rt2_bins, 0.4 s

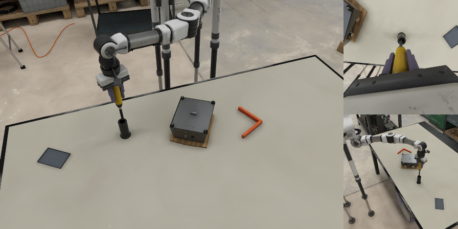R 685 -516 232, 0 0 -100, 34 -94 0, 30. Base. Camera 1526 -526 954, -67 18 -72, 30 95 -4

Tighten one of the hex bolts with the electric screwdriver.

0 163 189 146 128 128 128 208 128 128 128
